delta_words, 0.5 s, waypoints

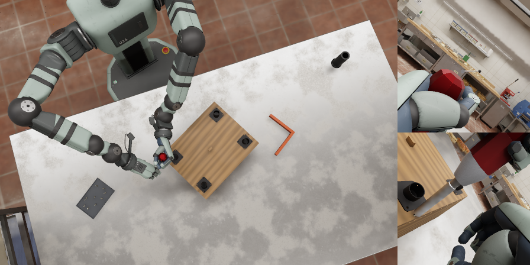R -177 1253 45, 21 97 -11, 85 -23 -47, 0, tips 14 30 90, 15 48 92, 6 36 63, -8 34 55. L -158 1124 45, -60 -8 -80, -80 7 59, 0, tips 31 -54 86, 16 -29 61, 5 -28 60, -7 -25 56. Base. Camera 1418, 0 99 15, 100 0 0

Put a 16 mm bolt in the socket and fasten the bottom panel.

R right 0t500500500i500500500m500500500r500499500 L left 1 down 6 tipaway 0t497491495i501491485m499490488r499490487 B500500500
